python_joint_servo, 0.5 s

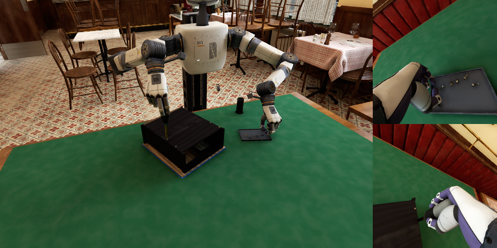R joints 86 58 -66 87 65 -81 43, 646 -372 1033, 0 8 -100, 97 -25 -2, 24, tips 15 24 124, 24 61 126, 6 65 126, -10 43 56, -22 42 51. L joints 65 39 -82 97 38 -61 73, 613 128 780, 1 -15 -99, -100 -5 0, 1, tips 18 -35 106, 18 -59 108, 6 -43 74, -10 -40 66, -21 -39 60. Torso joints 626. Base. Camera 1361 -492 1441, -80 22 -55, 29 96 -4
right.servo_j([1.493, 1.004, -1.146, 1.527, 1.134, -1.417, 0.745])
right.gripper.move(0.024)
right.move_thumb(0.015, 0.024, 0.124)
right.move_index(0.024, 0.061, 0.126)
right.move_middle(0.006, 0.065, 0.126)
right.move_ring(-0.010, 0.043, 0.056)
right.move_little(-0.022, 0.042, 0.051)
left.servo_j([1.129, 0.689, -1.435, 1.695, 0.663, -1.062, 1.273])
left.gripper.move(0.001)
left.move_thumb(0.018, -0.035, 0.106)
left.move_index(0.018, -0.059, 0.108)
left.move_middle(0.006, -0.043, 0.074)
left.move_ring(-0.010, -0.040, 0.066)
left.move_little(-0.021, -0.039, 0.060)
torso.move(0.626)
base.move(0.000, 0.000, 0.000)

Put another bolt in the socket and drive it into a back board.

right.servo_j([1.478, 1.005, -1.149, 1.539, 1.126, -1.407, 0.759])
right.gripper.move(0.010)
right.move_thumb(0.017, 0.049, 0.116)
right.move_index(0.022, 0.053, 0.123)
right.move_middle(0.006, 0.049, 0.119)
left.servo_j([1.128, 0.690, -1.435, 1.697, 0.662, -1.061, 1.273])
left.move_middle(0.006, -0.043, 0.075)
